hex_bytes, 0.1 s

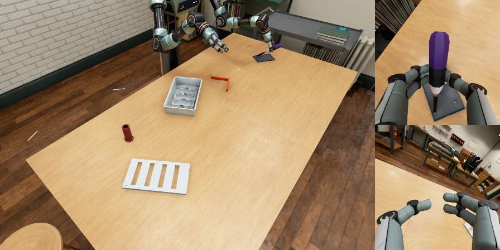R 181 514 990, 61 36 -71, -52 -49 -70, 20, tips 0 -19 129, 12 18 131, -12 18 131. L 636 788 1558, 52 85 0, -21 13 -97, 24, tips 0 20 146, 12 -21 146, -12 -21 146. Base. Camera 877, -1 72 69, 100 1 0

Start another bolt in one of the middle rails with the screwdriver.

800800800800800800D878008008008008008008008008007E57D87F483A80C7AAECA800800800800800800800800800800800800
